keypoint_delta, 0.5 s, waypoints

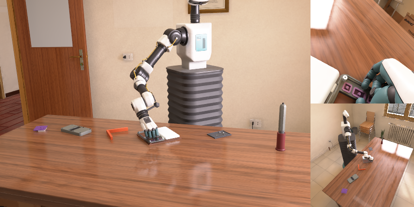R -24 642 1683, 17 98 -1, 38 -8 -92, 8, tips 17 29 107, 18 61 107, 7 44 69, -10 41 61, -22 40 56. Base. Camera 653, -1 25 97, 100 4 0

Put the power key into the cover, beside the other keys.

R500482500498500504502500496t500500500i499503501m500500503r500500502l500500502 B500500500
